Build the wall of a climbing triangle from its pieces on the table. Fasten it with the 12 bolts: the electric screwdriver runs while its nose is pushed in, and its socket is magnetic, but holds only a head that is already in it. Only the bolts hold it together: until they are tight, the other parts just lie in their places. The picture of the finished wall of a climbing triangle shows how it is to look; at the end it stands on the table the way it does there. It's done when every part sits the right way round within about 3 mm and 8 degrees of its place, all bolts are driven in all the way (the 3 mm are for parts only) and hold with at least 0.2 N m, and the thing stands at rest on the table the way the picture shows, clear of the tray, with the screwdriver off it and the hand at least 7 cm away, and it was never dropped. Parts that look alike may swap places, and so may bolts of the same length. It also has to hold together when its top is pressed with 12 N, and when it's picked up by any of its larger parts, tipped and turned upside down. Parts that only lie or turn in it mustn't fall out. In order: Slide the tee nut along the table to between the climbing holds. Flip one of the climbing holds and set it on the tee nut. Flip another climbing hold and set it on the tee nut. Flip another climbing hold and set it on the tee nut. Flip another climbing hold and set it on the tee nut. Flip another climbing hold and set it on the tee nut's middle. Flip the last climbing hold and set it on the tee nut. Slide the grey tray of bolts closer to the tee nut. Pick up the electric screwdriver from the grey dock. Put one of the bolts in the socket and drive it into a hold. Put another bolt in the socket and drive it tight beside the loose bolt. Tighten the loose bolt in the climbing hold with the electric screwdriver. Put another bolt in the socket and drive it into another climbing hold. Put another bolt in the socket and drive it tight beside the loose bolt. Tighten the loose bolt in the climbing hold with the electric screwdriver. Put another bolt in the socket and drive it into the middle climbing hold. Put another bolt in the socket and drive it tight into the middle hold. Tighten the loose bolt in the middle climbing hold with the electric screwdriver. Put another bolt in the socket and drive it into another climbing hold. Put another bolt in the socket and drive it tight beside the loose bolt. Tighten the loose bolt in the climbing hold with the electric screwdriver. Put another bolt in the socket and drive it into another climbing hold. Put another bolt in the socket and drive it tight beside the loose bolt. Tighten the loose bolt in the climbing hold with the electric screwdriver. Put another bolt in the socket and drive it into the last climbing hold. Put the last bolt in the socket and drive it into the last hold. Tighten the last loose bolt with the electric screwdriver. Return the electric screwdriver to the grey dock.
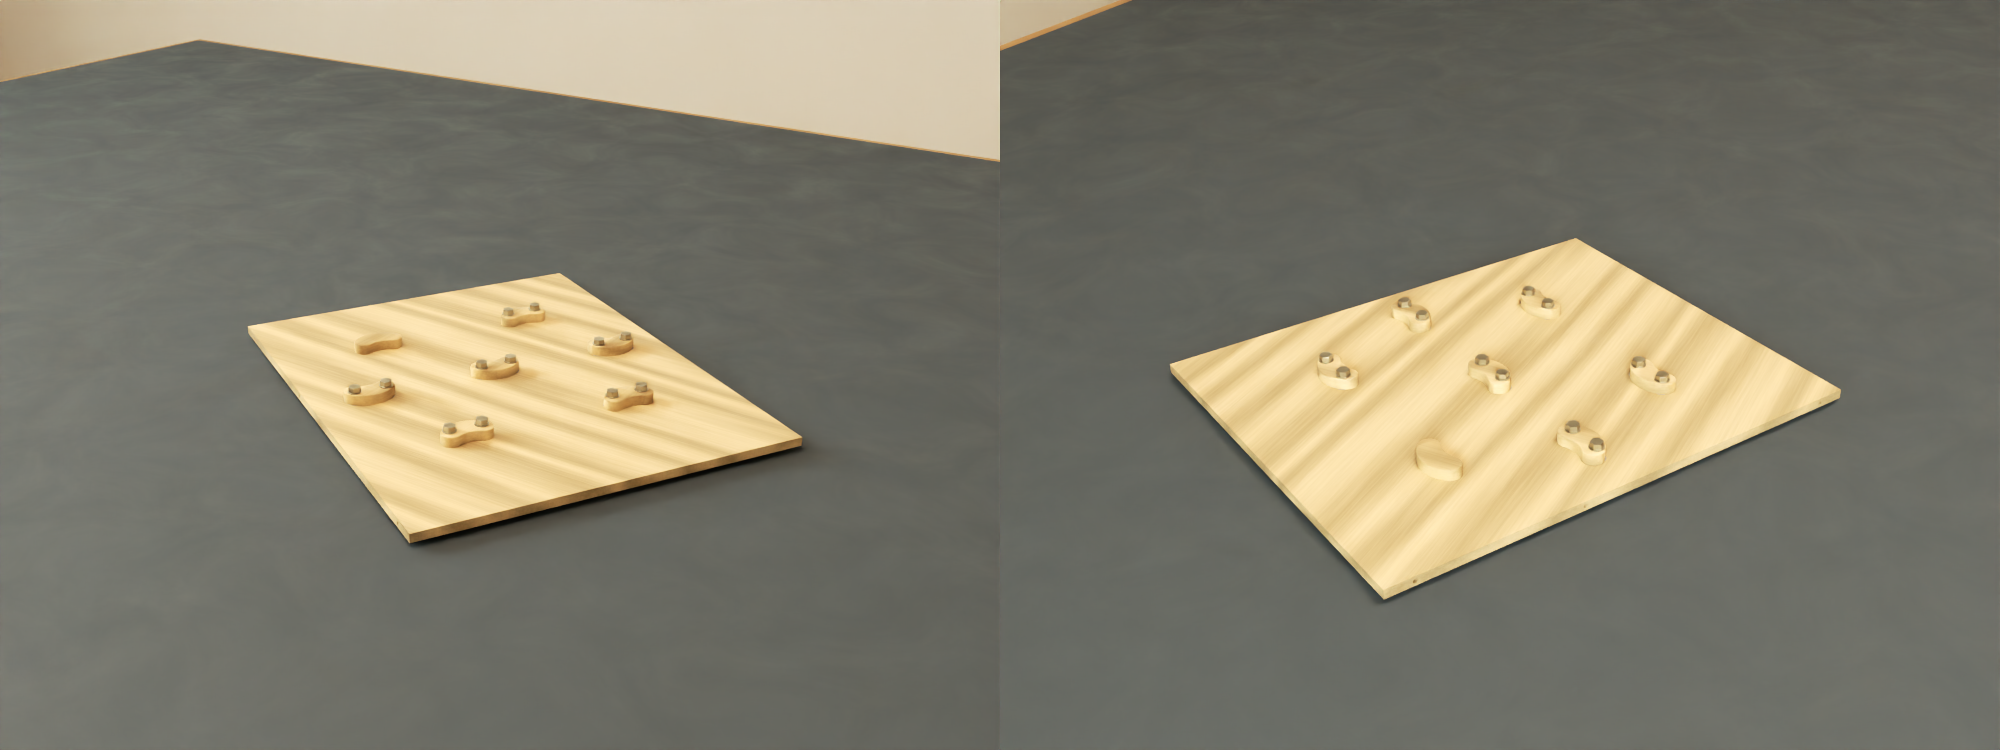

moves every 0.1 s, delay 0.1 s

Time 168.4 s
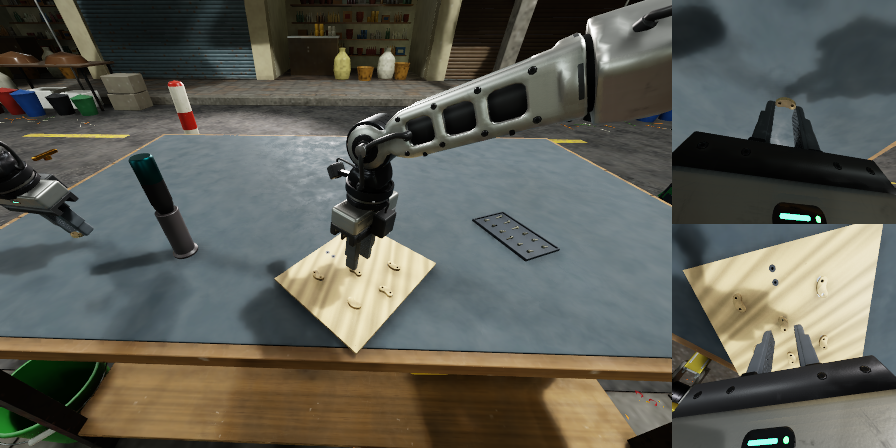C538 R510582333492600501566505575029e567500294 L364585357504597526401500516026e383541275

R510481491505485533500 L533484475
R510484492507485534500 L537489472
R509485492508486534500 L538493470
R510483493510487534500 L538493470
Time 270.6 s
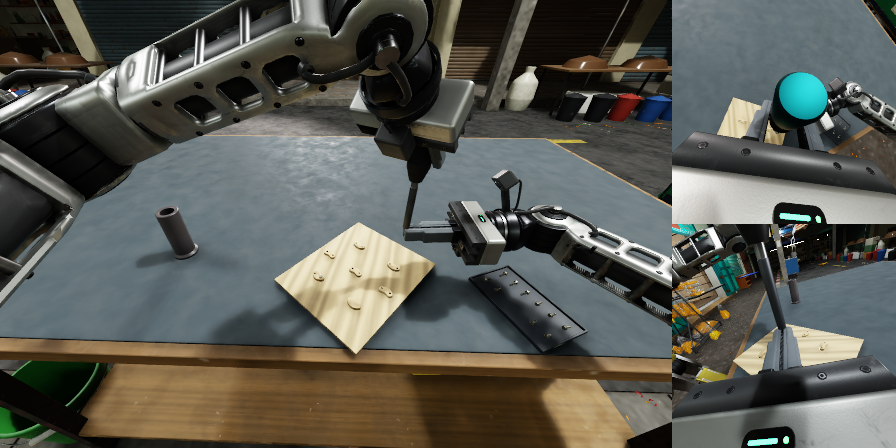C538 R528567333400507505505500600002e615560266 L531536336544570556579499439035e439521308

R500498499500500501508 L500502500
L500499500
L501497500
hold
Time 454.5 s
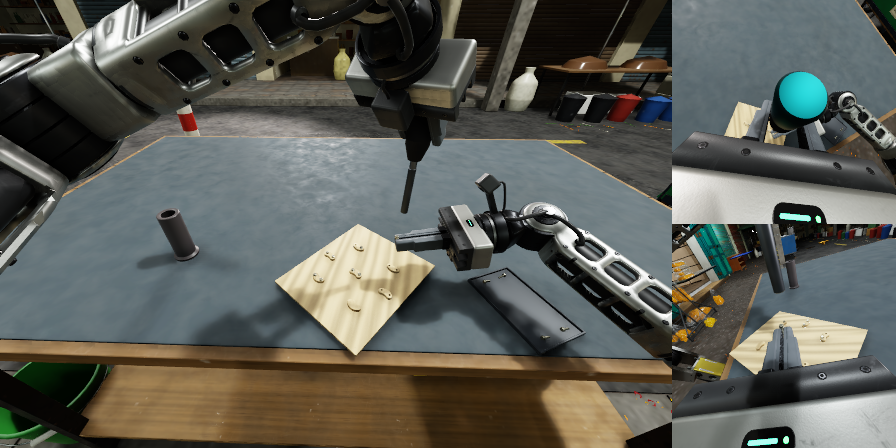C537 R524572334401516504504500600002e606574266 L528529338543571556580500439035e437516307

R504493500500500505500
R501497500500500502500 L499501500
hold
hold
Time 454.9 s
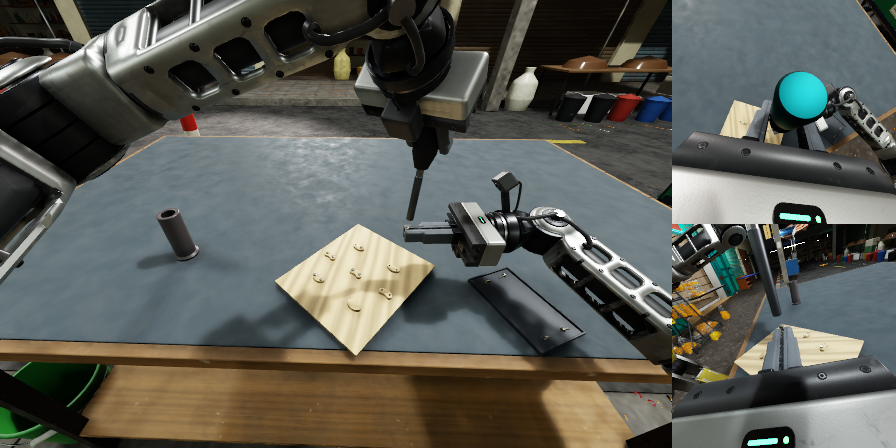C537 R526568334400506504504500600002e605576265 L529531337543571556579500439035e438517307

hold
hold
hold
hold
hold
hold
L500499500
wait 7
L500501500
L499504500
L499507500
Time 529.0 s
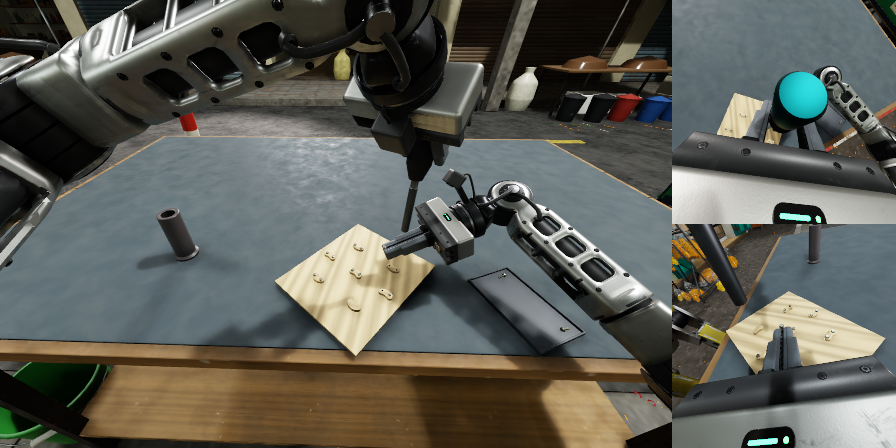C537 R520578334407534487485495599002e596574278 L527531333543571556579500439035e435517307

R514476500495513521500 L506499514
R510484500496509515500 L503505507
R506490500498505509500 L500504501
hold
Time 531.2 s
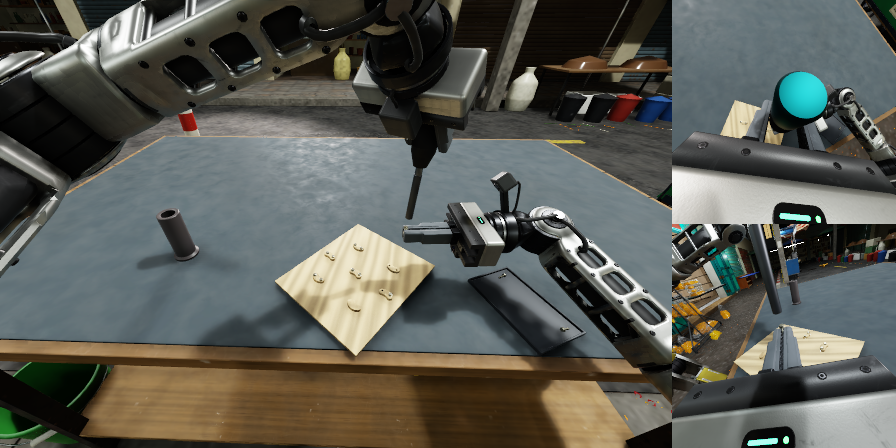C537 R526568334400507504504500600002e601581265 L529531337543571556579500439035e437516307

L499505500
L499508500
L500508500
L500507499
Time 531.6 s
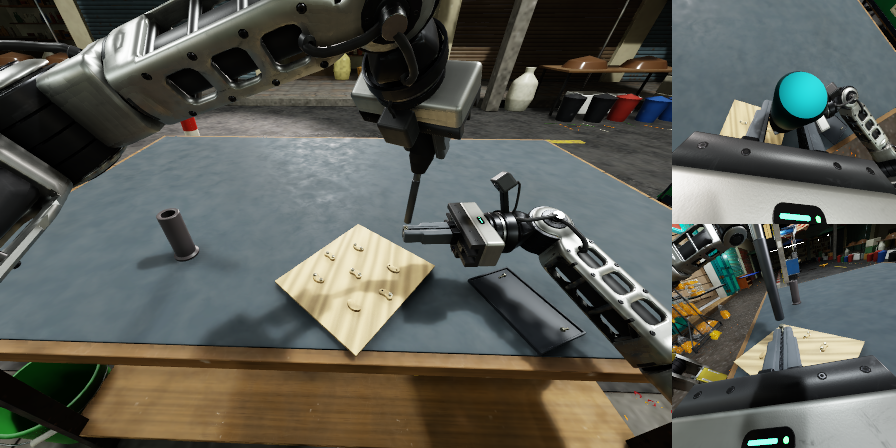C537 R526568334400507504504500600002e601581265 L529533337543571556580500439035e437517307

L500506499
L500506500
R500499500500500501500 L500506500
L500507500
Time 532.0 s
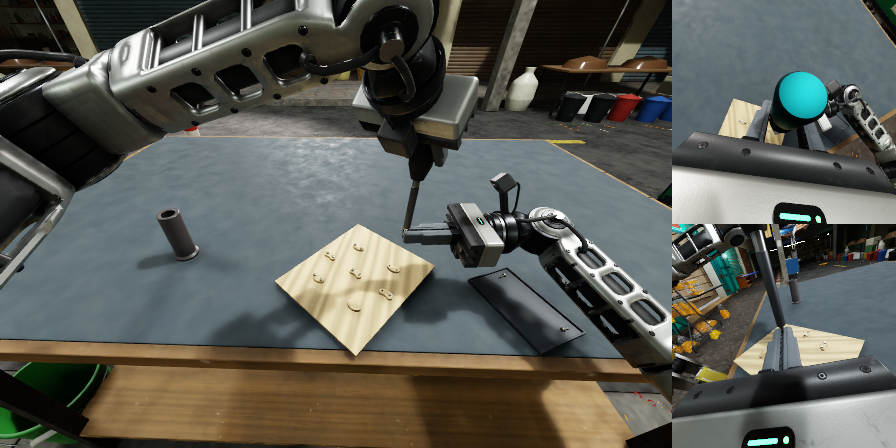C537 R526569334400507504504500600002e601581265 L529536337543570556579500439035e436518307

R500497499500500501500 L500507500
L500507500
L499506500
hold
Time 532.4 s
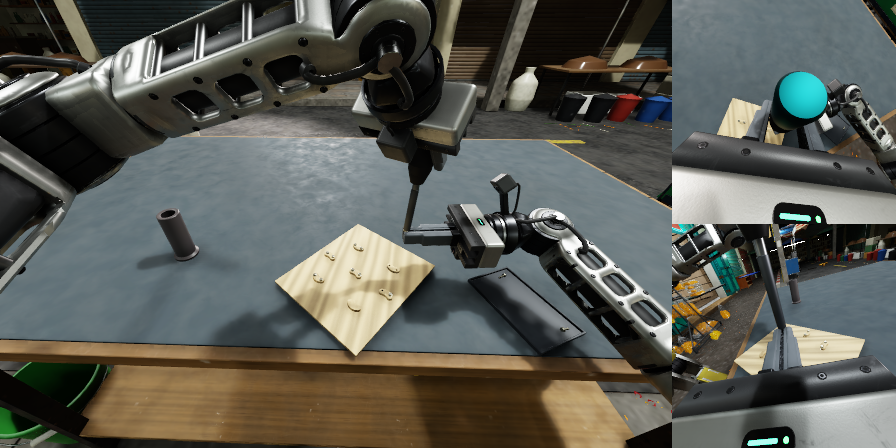C537 R526569334400507504504500600002e601581265 L529537337543570556580500439035e436519308

L499504500
L501503499
hold
L501504500
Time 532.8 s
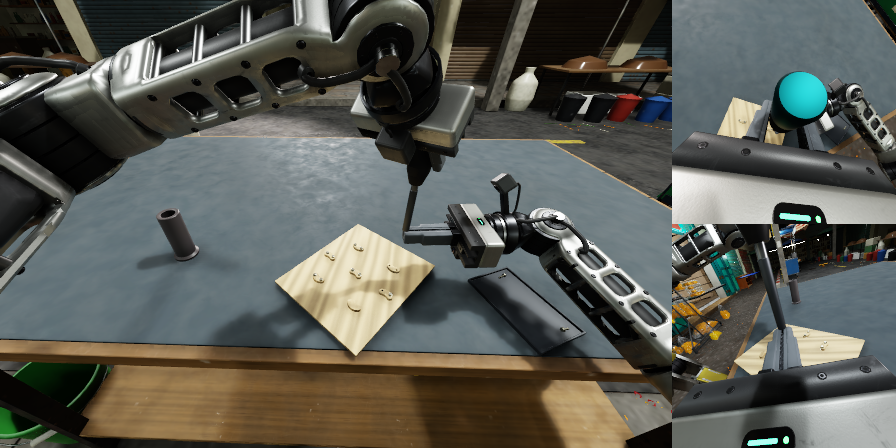C537 R526569334400507504504500600002e601581264 L529537337543570557580500440035e436519308

L501502501
R499497500500500501508 L501498500
L501497499
R500499500
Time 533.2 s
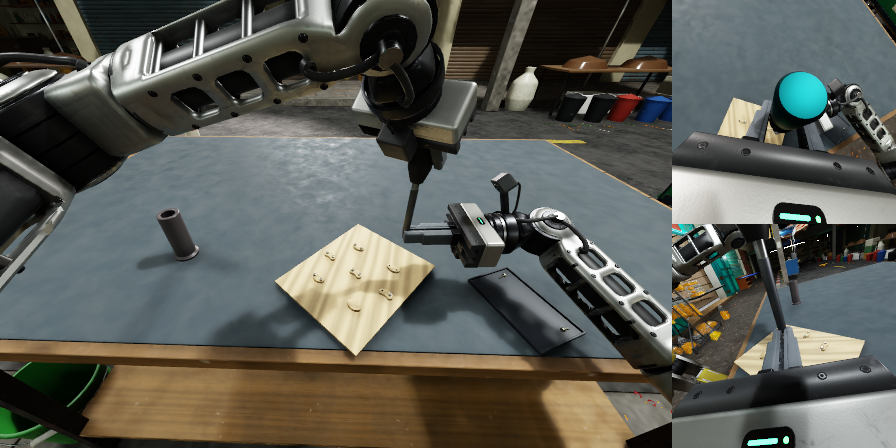C537 R526568334400506504504500600002e601581264 L529536337543571556580500440035e436519307

L500501500
hold
hold
hold
hold
hold
hold
R500499500
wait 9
R500500500500500500514
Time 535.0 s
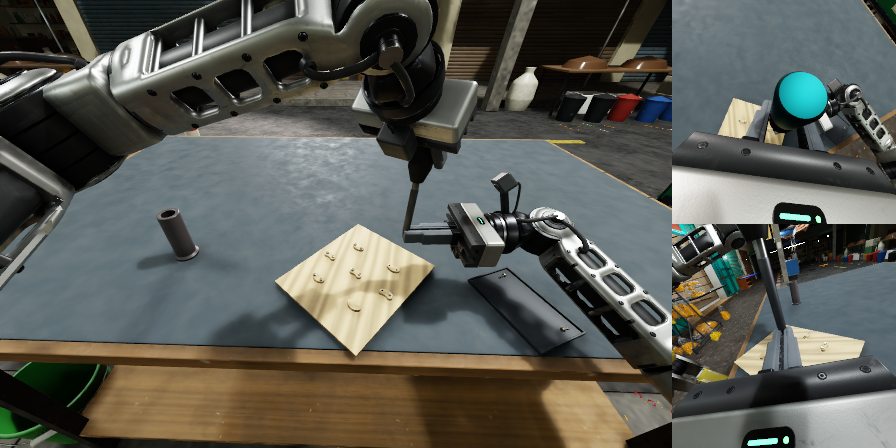C537 R526568334400506504504500600002e601581265 L529536337543570556580500439035e436519307

R500500500500500500510
hold
hold
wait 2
L500496500
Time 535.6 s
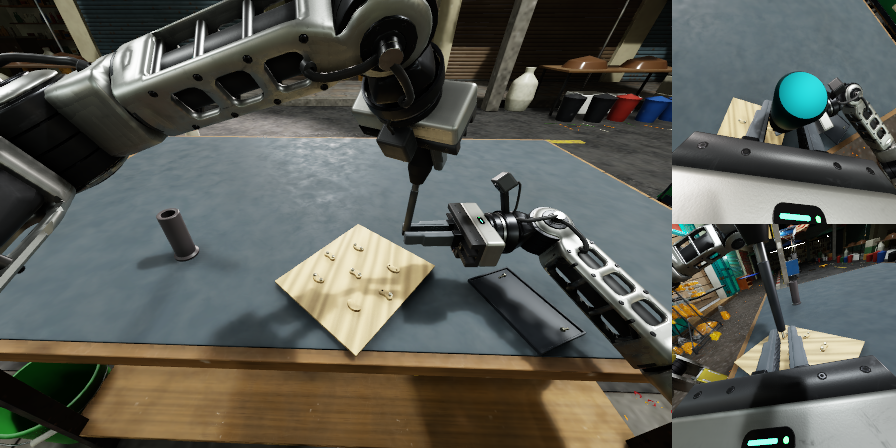C537 R526568334400506504504500600012e601581265 L529537337543571556579500439035e436519308

L500493500
L500489499
L500486500
R502499500 L500487500
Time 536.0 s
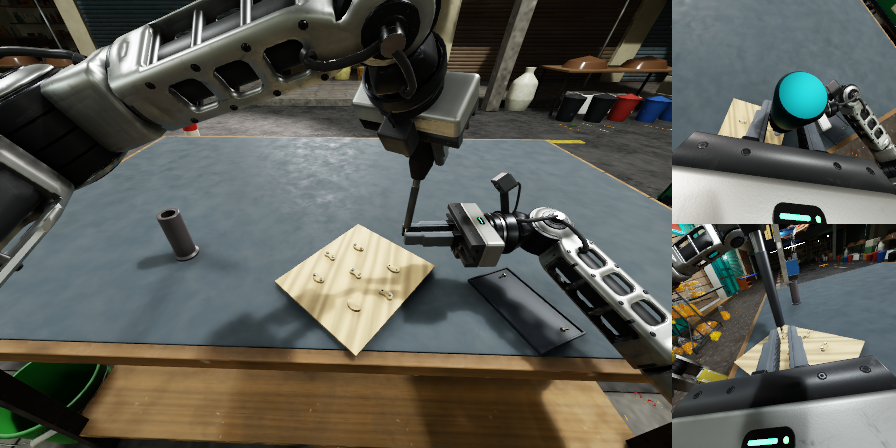C537 R526568334400506504504500600012e601581265 L529534337543571556579500439035e436518307

R507498500 Le503500500
R514497499500500499500 L499500499
R523496498500500498500 L497506497
R531499493501500490500 L494512492
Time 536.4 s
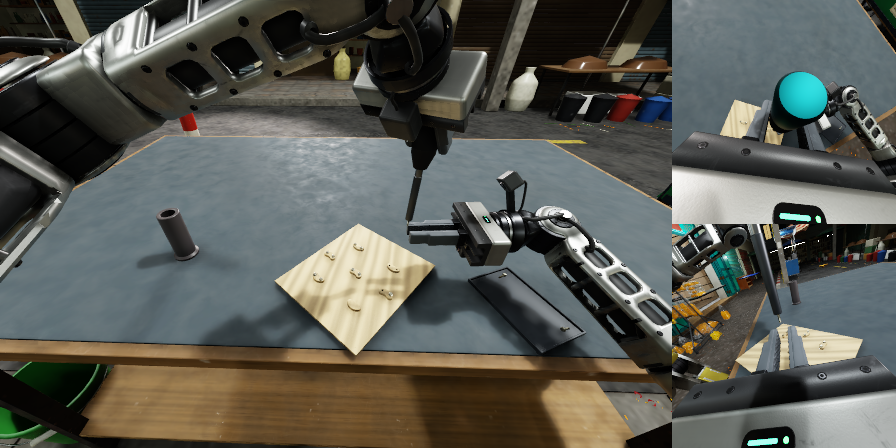C537 R529568334400507504504500600012e602580264 L529531337543571556579500439035e437517307

R536506486503499479500 L492521487
R540511481504498470500 L489529484
R542515478503497466500 L486534483
R543515478503497465500 L487533485
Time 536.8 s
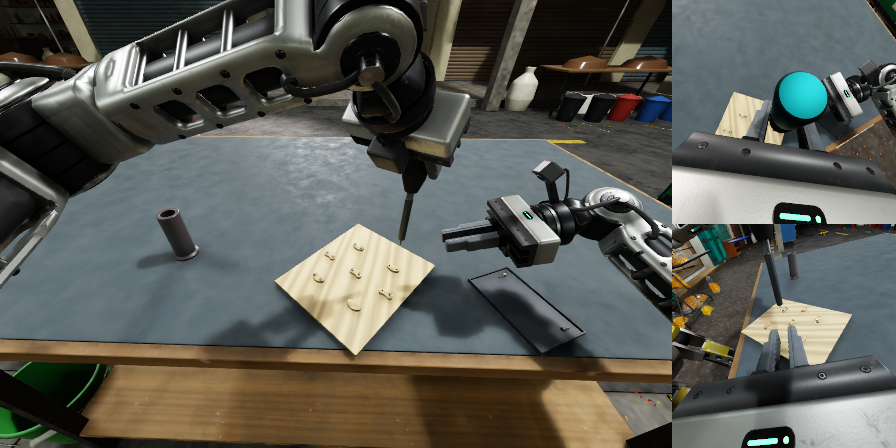C537 R544569329406533504502496600012e613570259 L526540332543570556579500439035e433521308

R544515479503497465500 L490530489
R545514479503496465500 L494525493
R544512479502495465500 L497521497
R544510479501495465500 L499515498
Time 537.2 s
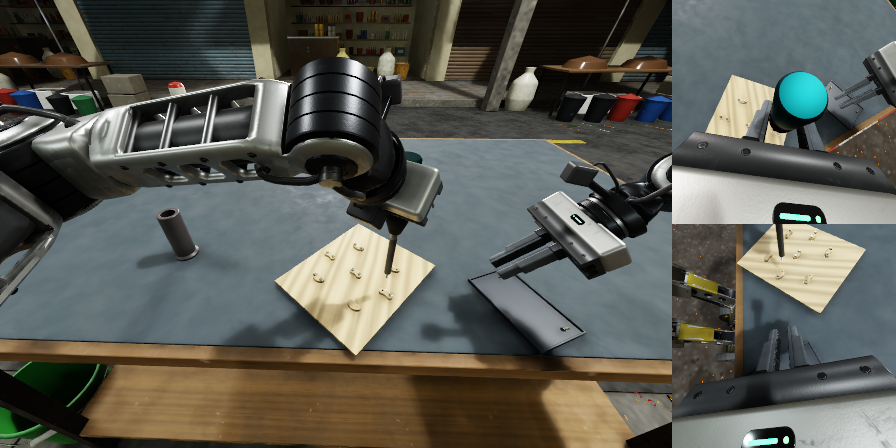C537 R563576320435576503494491599012e622556253 L521553327543570556580500439035e427528308

R545509480500494465500 L500510499
R544510481500494467500 L500505500
R539514483499495471500
R529519486499496479500
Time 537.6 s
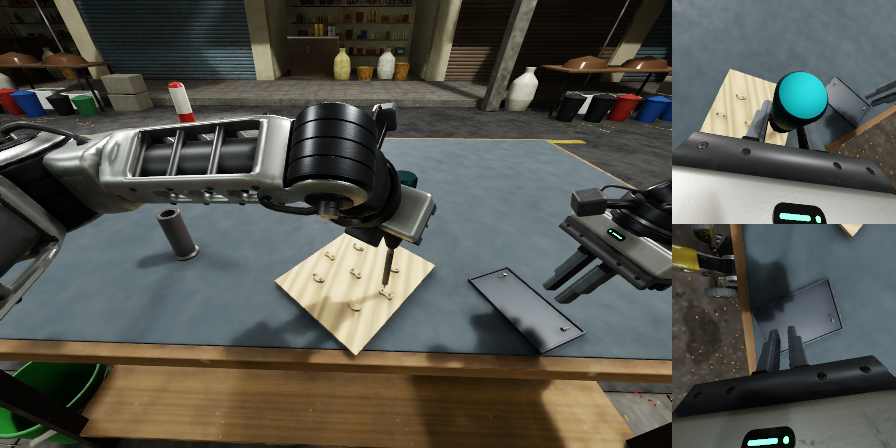C537 R582580312480598501482496598012e625548250 L521558327543571556580500439035e427531308

R515523492499498489500
R505521497500499496500
R501515499500500499500
R500508499
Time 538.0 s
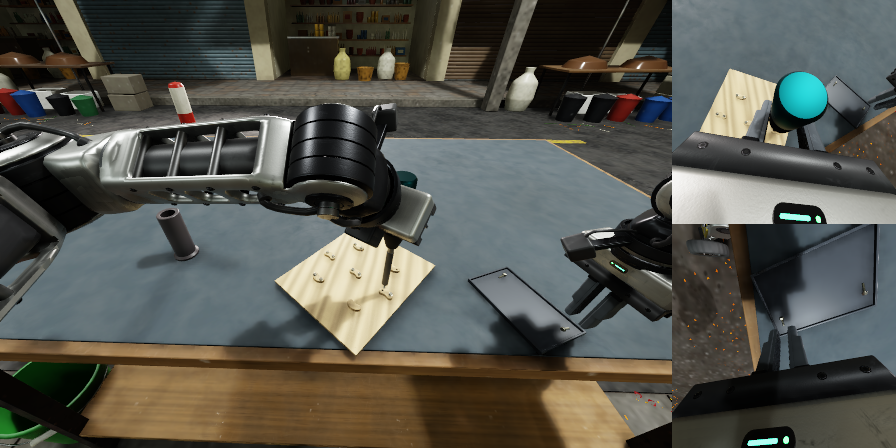C537 R590589308500600500478500598012e626547247 L521558327543571556580500439035e427531308

hold
R499500500
hold
hold
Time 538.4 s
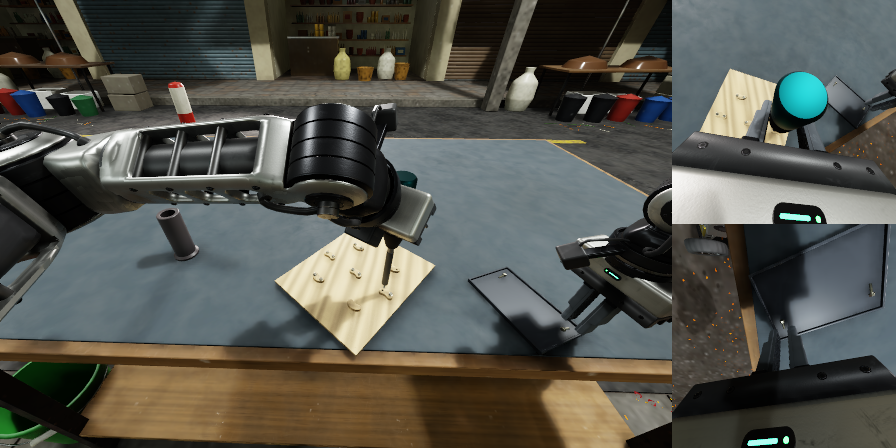C537 R590591307500600500479500598012e626547246 L521558327543571556580500439035e427531308

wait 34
R499500500
R497500500
R495501499
R494501499
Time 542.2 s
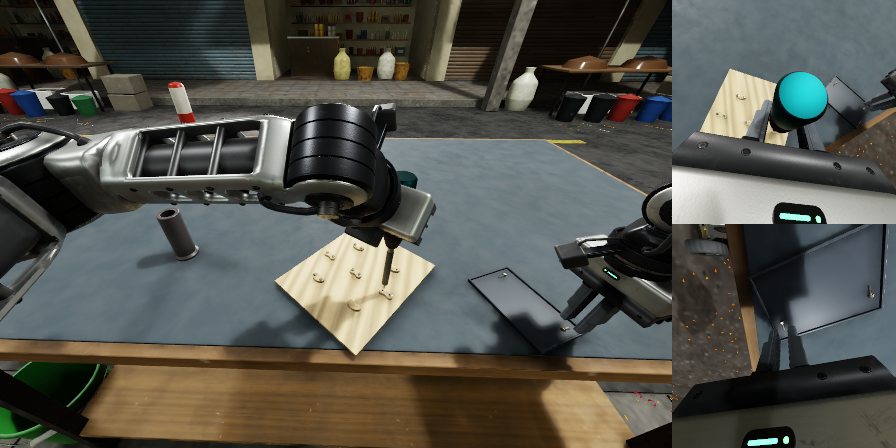C537 R589591308500600500479500598012e626548246 L521558327543571556580500439035e427531308

R493501499
R494500499
R494501499
R495501499
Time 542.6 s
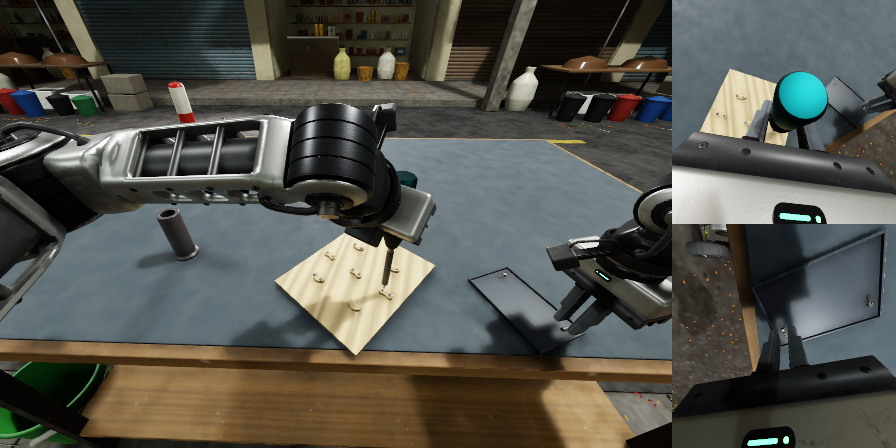C537 R587591307500600500479500598012e625549247 L521558327543571556580500439035e427531308

R497502499
R499503499
R499505500
R500505500
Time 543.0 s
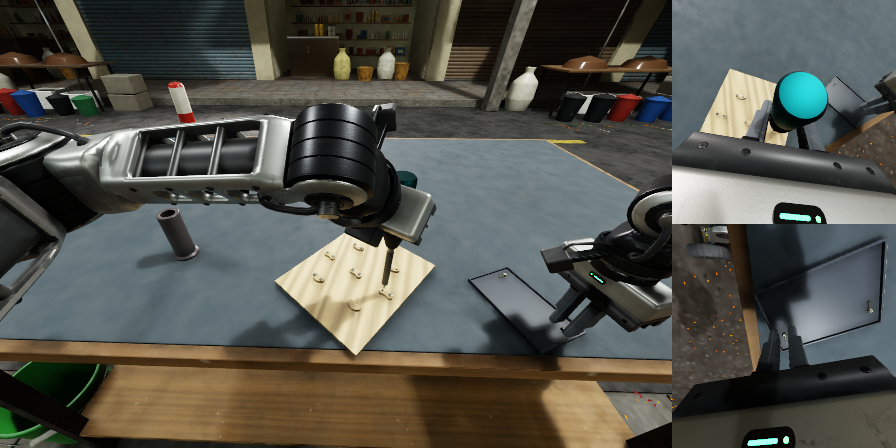C537 R585592307500600500479500598012e625549248 L521558327543571556580500439035e427531308

R500504500
hold
R500501500
hold
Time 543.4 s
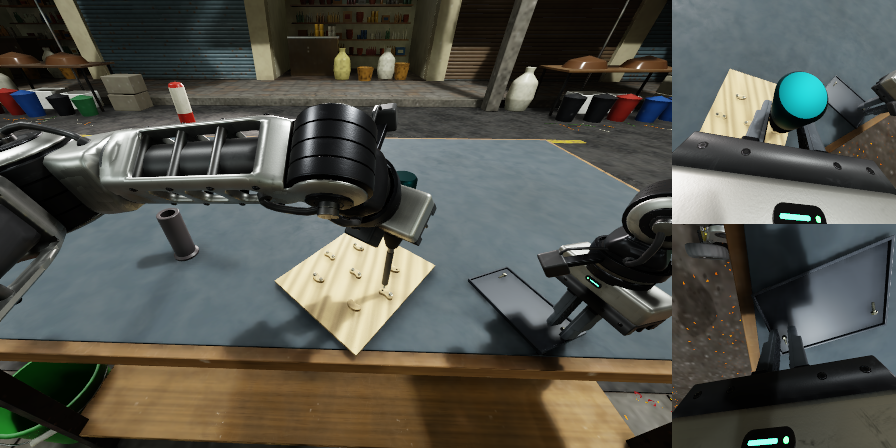C537 R585594307500600500479500598012e625550248 L521558327543571556580500439035e427531308

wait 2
R500500500500500500497
hold
R500500501500500500497
hold
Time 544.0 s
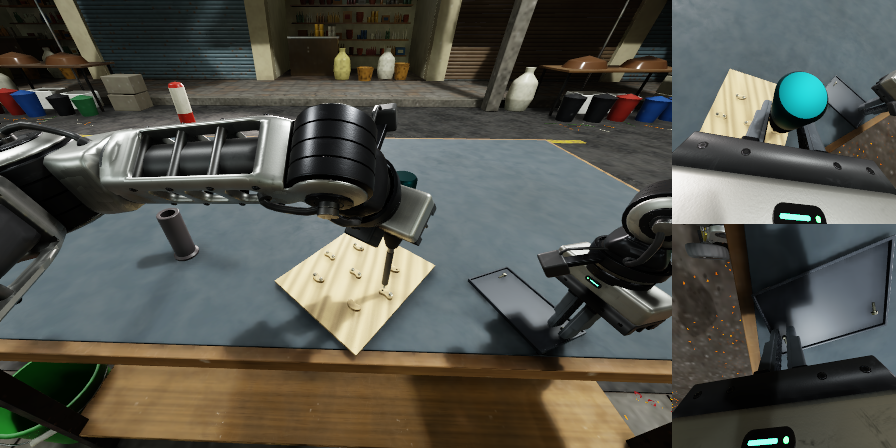C537 R585594307500600499479501598006e625550248 L521558327543571556580500439035e427531308

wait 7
R499500500
R498500502
R495500504
R493500506
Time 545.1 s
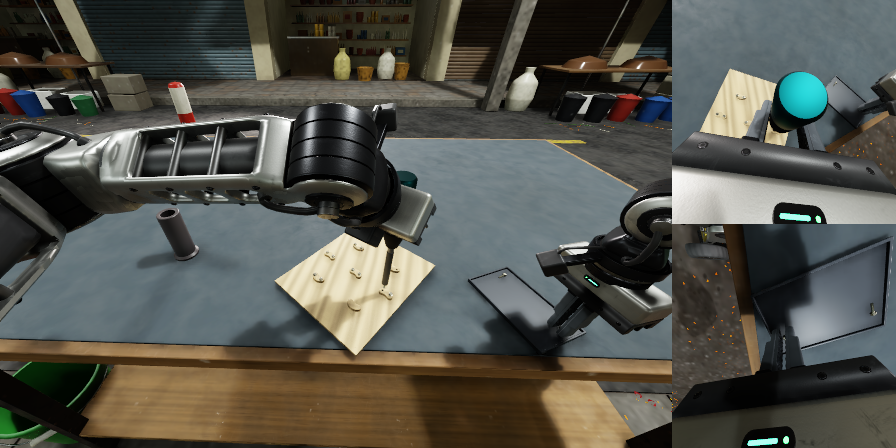C537 R585594307500600499479501598006e625550248 L521558327543571556580500439035e427531308

R494500506
R496500504500500500506
R498500502
hold
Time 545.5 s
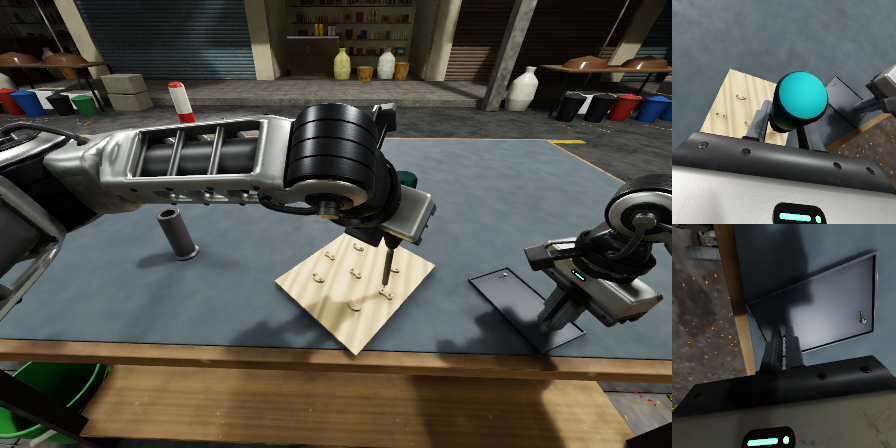C537 R583594309500600499479501598006e623552252 L521558327543571556580500439035e427531308

hold
hold
R500497500
R501492501500500500497
R507492502500500500508
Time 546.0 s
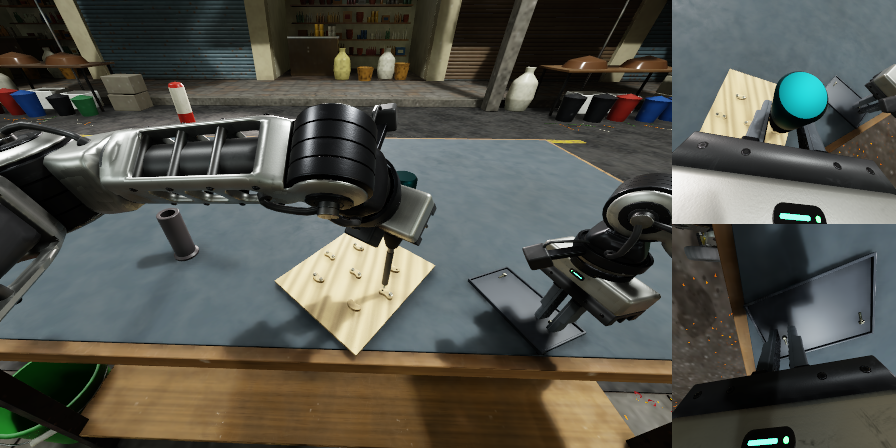C537 R582593310500600499479501598012e623553252 L521558327543571556580500439035e427531308

R515496504
R514499503500500500497
hold
R501500500500500500504
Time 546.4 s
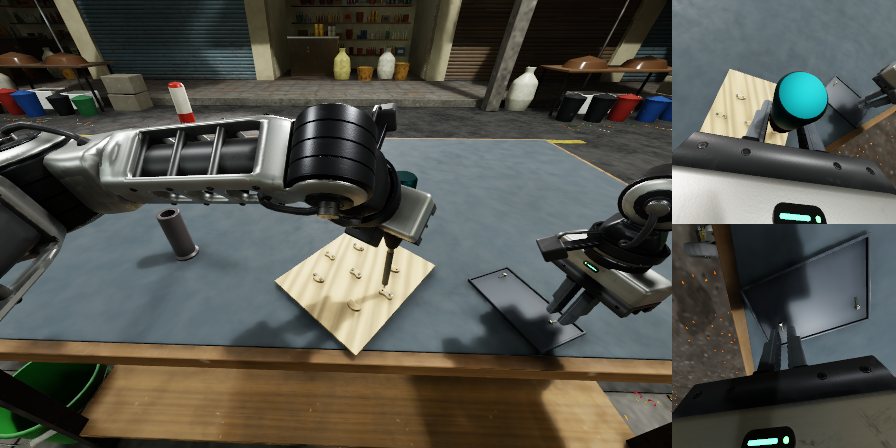C537 R587591311500600499479501598004e624551251 L521558327543571556580500439035e427531308

hold
hold
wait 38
R500502499500501500500
R500504499
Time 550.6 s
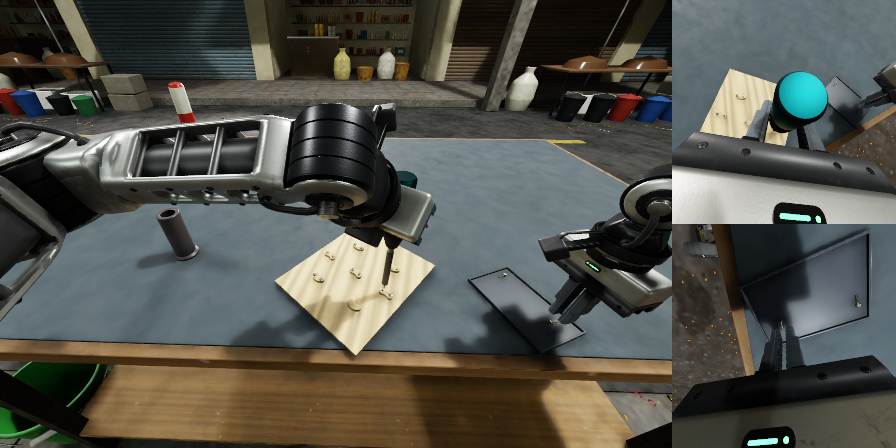C537 R587591311500600499479501598007e624551251 L521558327543571556580500439035e427531308

R500505499
R500504499
R500504499501501500500
R500505500
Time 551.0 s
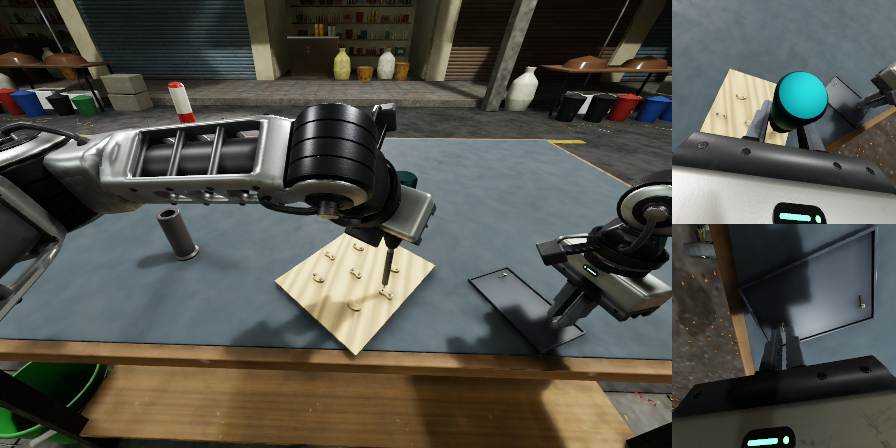C537 R587593310500600499480501598007e624551250 L521558327543571556580500439035e427531308

R500505500
R499505500
R499504500
R500500500
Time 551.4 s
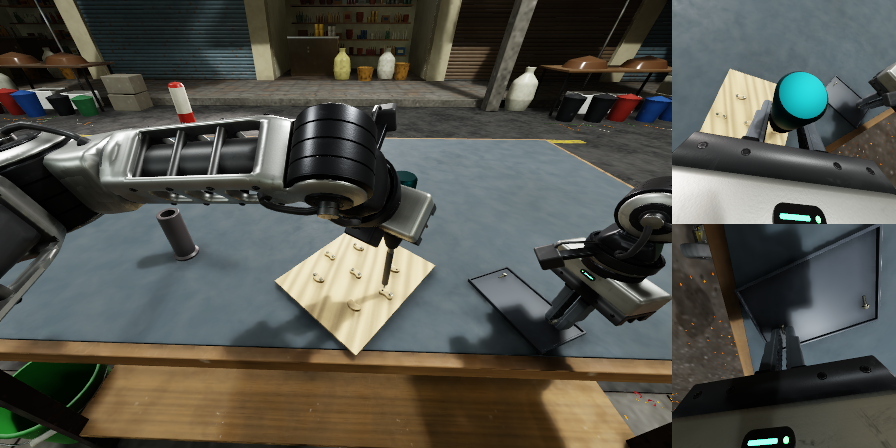C537 R587595310500600500481500598007e624551250 L521558327543571556580500439035e427531308

hold
hold
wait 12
R500500500500500500497
R499500500 L499500499
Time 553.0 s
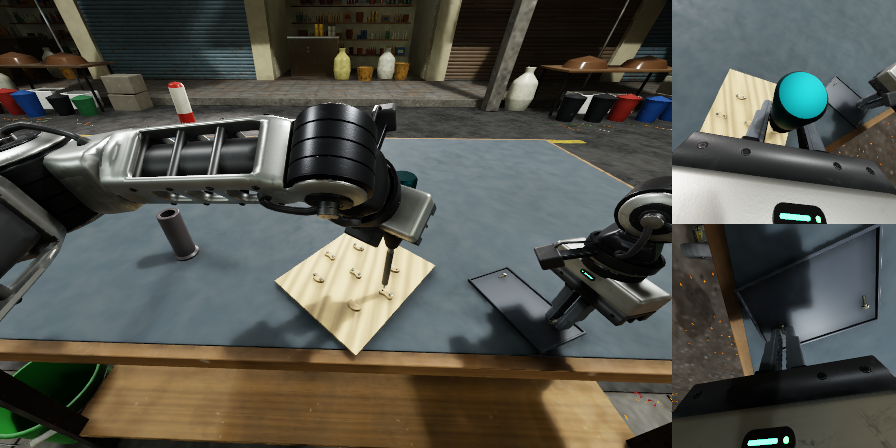C537 R587595310500600500480500598007e624551250 L521558327543571556580500439035e427531308

L499502499
L498503500
L499504500
L499503500
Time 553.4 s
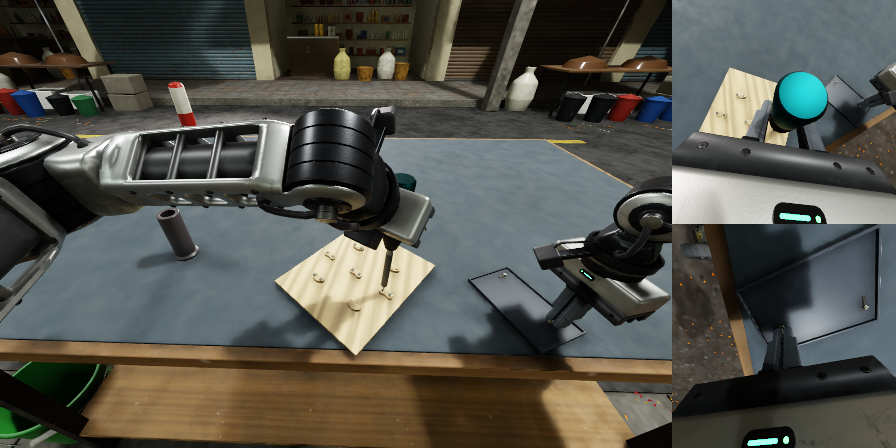C537 R587595311500600500480500598002e624551250 L521559327543571556580500439035e427531308

hold
L500500500
hold
hold
hold
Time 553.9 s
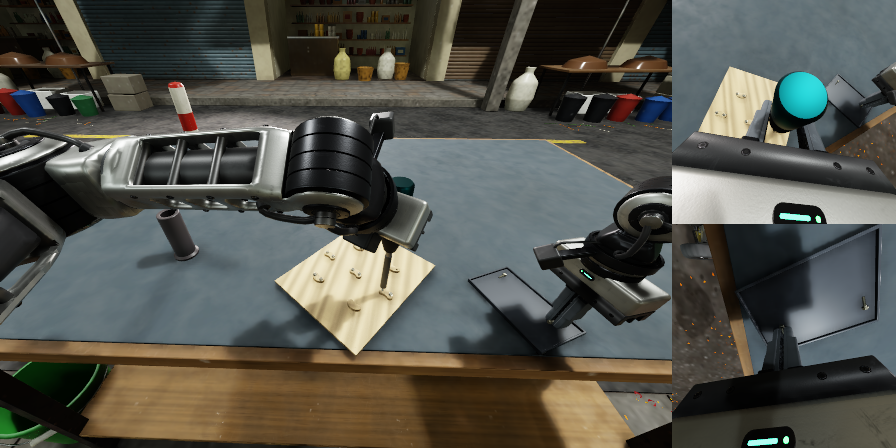C537 R587595311500600500480500598002e624551250 L521560327543571556580500439035e426532308

hold
L500500500
L500502499
L500504499
hold
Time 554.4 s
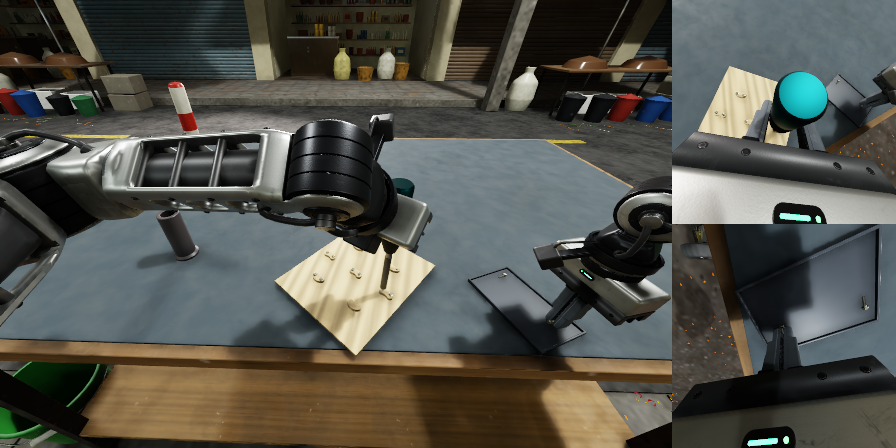C537 R587595311500600500480500598002e624551250 L521561327543571556580500439035e426532308

hold
hold
hold
hold
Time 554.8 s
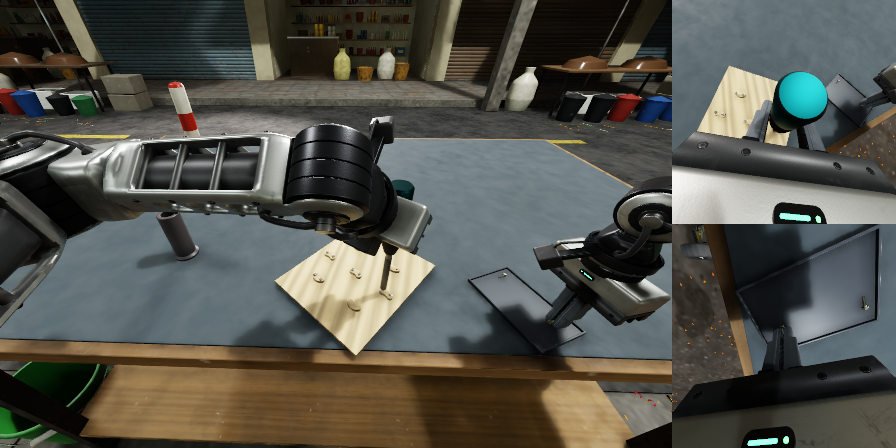C537 R587595311500600500480500598002e624551250 L521561327543570557579500439035e426532308

hold
L500499500
L500498500
L500497500
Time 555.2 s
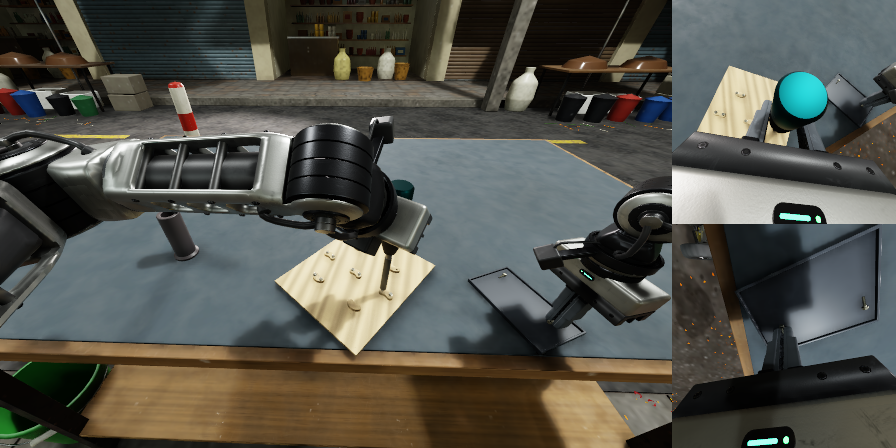C537 R587595311500600500480500598002e624551250 L521561327543571556580500439035e426532308

L500497501
L500500500
L500502500
hold
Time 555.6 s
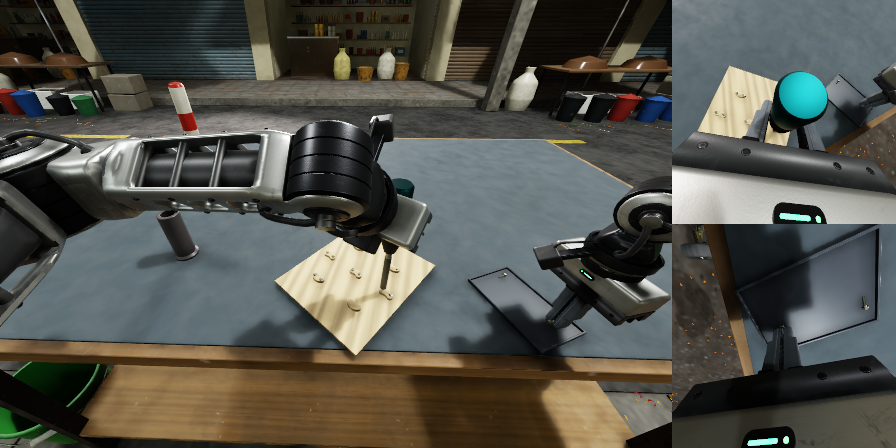C537 R587595311500600500480500598002e624551250 L521561327543571556580500439035e426532308

hold
L500500500
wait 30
R500498500 L500502500
R500494500 L500504500
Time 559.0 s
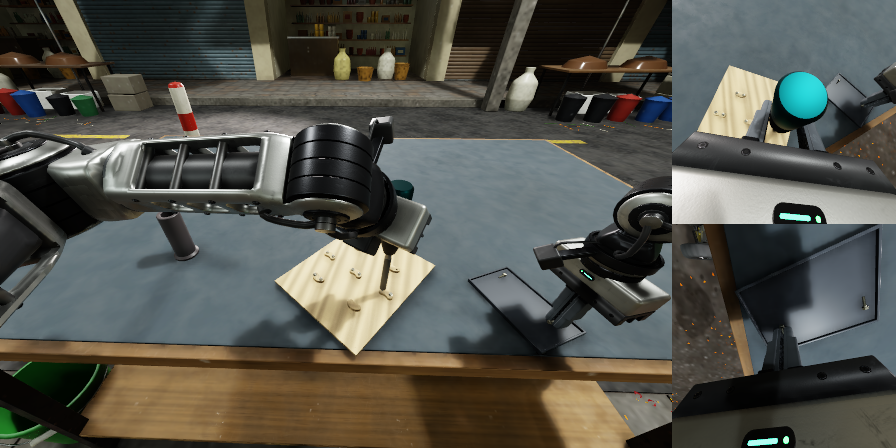C537 R587595311500600500480500598002e624551250 L521562327543571556580500439035e426532308

R497489502499499501500 L500505500
R491484504498498503500 L500505500
R478485509496497508500e492504521 L500505500
R463490515493496513500e487506531 L500505500
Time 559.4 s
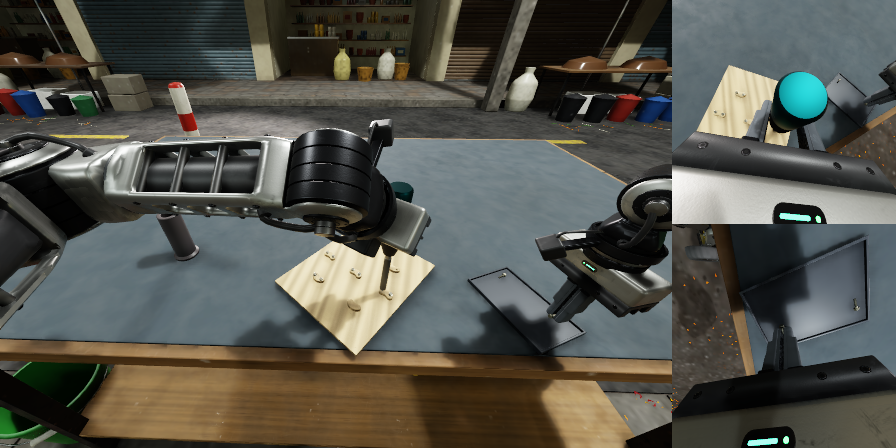C537 R585590311498600499479501598002e623552252 L521562327543570557579500439035e426533308

R454495519492495517500e484505536 L500505501
R451495520492494519500
R451495519492494519500e479506533
R451496519493495519500e478503530
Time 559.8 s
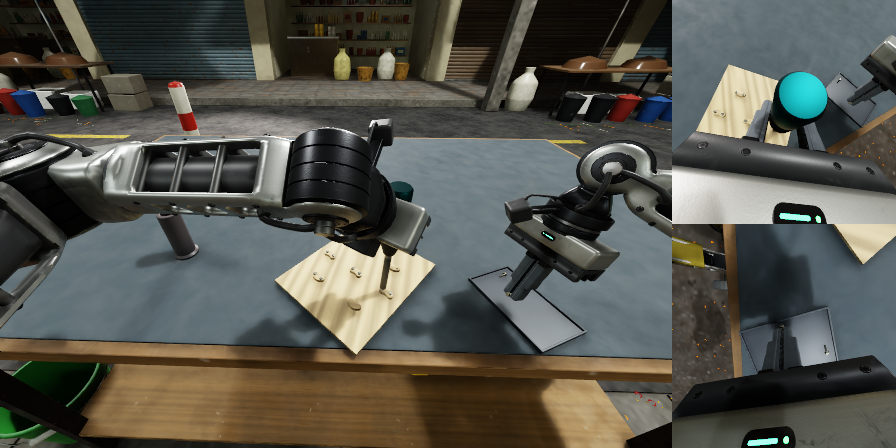C537 R567586318476596487471506596002e616554267 L521562327543570557579500439035e426533308

R451496520494495519500
R450496520494495519500
R450496520494495519500
R451495519494496520500 L500504500
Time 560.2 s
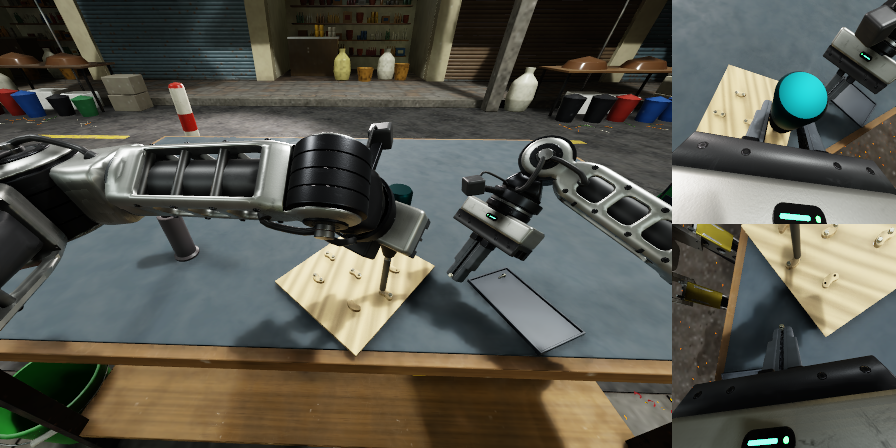C537 R546585327452584474462507592002e605558280 L521563327543570557580500439035e426533308

R452496519495496520500
R452498520495497519500
R458503515496498515500
R469511505498499509500
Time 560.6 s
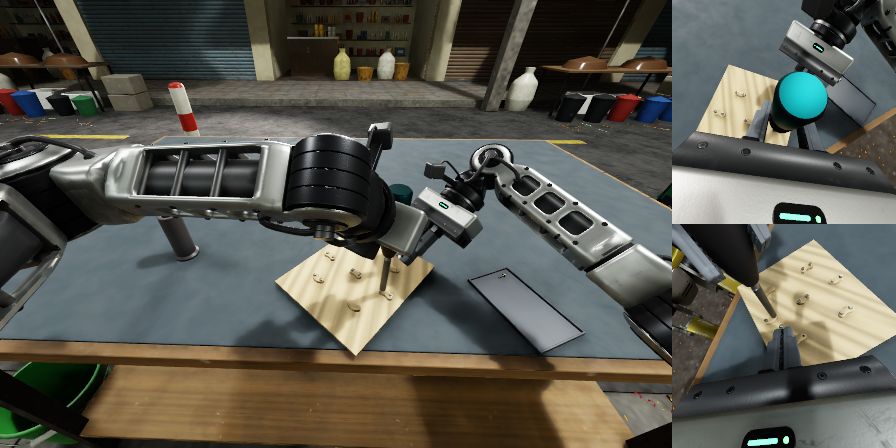C537 R525583335433564464455503589002e590562290 L520563327543570557580500439035e426533308

R480517498500499504500
R487517496
R493514497
R498511498 L501504500
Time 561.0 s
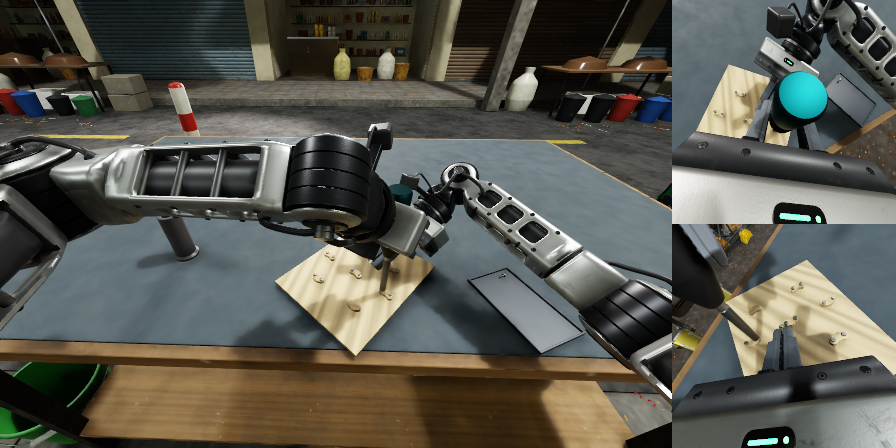C537 R514589335428557461453500588002e583567291 L520563327543570557580500439035e426533308

R500508500
L500505500
R501504501
L500504501
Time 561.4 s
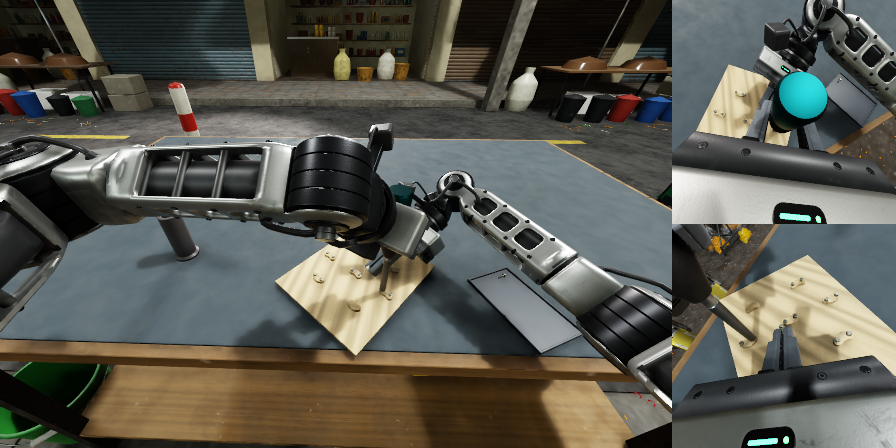C537 R514592335428557461453500588002e583568291 L521563327543570557580500439035e426534308

hold
hold
R501504501500501499500
hold
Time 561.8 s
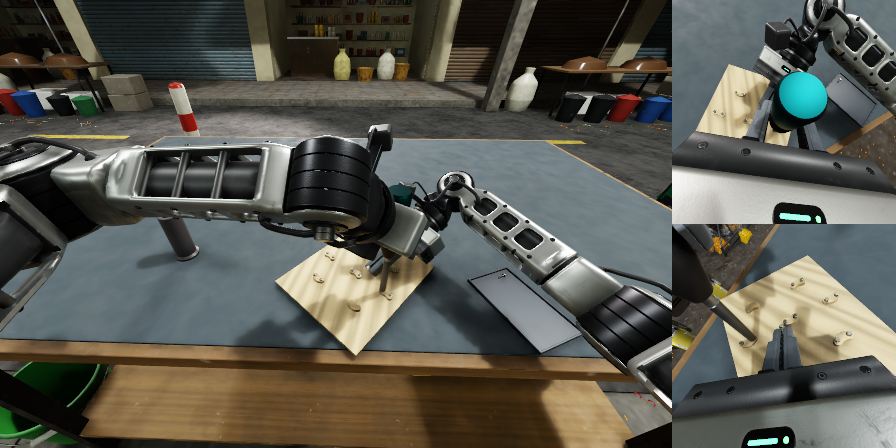C537 R514592335428557461453500588002e583568291 L521563327543570557580500439035e426534308

hold
L500504500
hold
L500505501
